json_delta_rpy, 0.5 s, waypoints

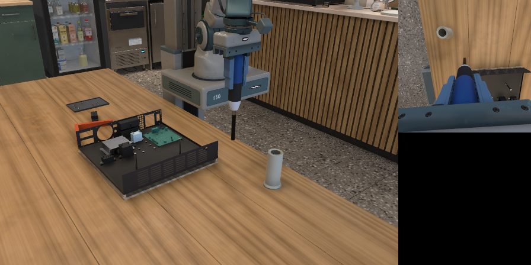R 525 -300 1037, 1 0 -100, 4 -100 0, 32. Base. Camera 1146 -868 1304, -72 54 -43, 59 81 0

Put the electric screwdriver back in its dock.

{"arm": {"position": {"x": 88.4, "y": 69.6, "z": 0.0}, "rotation": {"roll": -0.1, "pitch": 0.0, "yaw": 0.0}, "grip": 0.00}, "base": {"forward": 0.0, "left": -0.1, "turn_left": 0.0}}
